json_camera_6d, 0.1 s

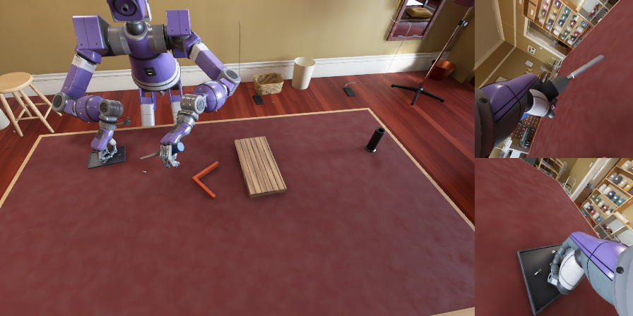R -564 -2 1076, -1 68 73, -52 62 -59, 0, tips 18 40 104, 19 55 105, 7 43 68, -10 41 61. L -223 17 865, 9 96 28, 65 -27 71, 0, tips 18 -65 114, 21 -72 125, 5 -44 121, -12 -63 120. Base. Camera 789, 2 -68 -73
{"right": {"position": [-0.564, -0.002, 1.076], "rotation": [0.857, 0.382, -0.347, -0.516, 0.621, -0.590], "gripper": 0.000, "thumb": [0.018, 0.040, 0.104], "index": [0.019, 0.055, 0.105], "middle": [0.007, 0.043, 0.068], "ring": [-0.010, 0.041, 0.061]}, "left": {"position": [-0.223, 0.017, 0.865], "rotation": [-0.755, -0.115, 0.645, 0.649, -0.268, 0.712], "gripper": 0.000, "thumb": [0.018, -0.065, 0.114], "index": [0.021, -0.072, 0.125], "middle": [0.005, -0.044, 0.121], "ring": [-0.012, -0.063, 0.120]}, "base": [0.000, 0.000, 0.000]}

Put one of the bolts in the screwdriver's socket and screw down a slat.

{"right": {"position": [-0.564, -0.001, 1.078], "rotation": [0.858, 0.383, -0.344, -0.514, 0.624, -0.588], "gripper": 0.000, "thumb": [0.018, 0.041, 0.103], "index": [0.019, 0.054, 0.105], "middle": [0.007, 0.043, 0.065], "ring": [-0.010, 0.041, 0.059]}, "left": {"position": [-0.223, 0.016, 0.865], "rotation": [-0.756, -0.118, 0.643, 0.648, -0.268, 0.713], "gripper": 0.000, "thumb": [0.021, -0.081, 0.103], "index": [0.022, -0.068, 0.124], "middle": [0.005, -0.041, 0.120], "ring": [-0.012, -0.063, 0.120]}, "base": [0.000, 0.000, 0.000]}
